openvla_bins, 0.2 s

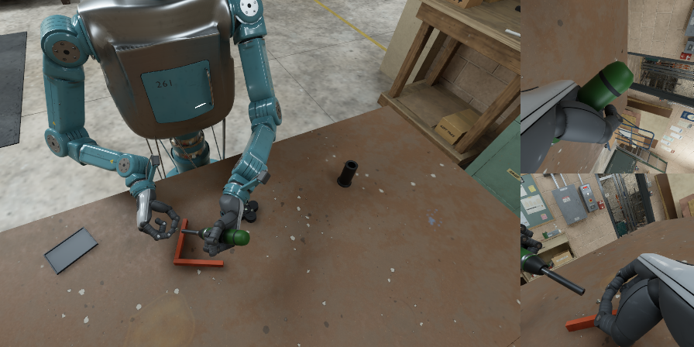R -216 151 709, 83 54 15, -34 69 -65, 0, tips 18 40 106, 20 52 108, 7 45 63. L -121 143 540, -62 25 -75, -13 -97 -22, 0, tips 35 -64 102, 20 -38 67, 5 -38 66. Base. Camera 744, 3 -61 -79

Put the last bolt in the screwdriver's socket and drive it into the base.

133 127 124 133 129 121 1 128 128 128 128 128 128 128 128 128 128 128 128 128 128 128 0 128 128 128 128 128 128 128 128 128 128 128 128
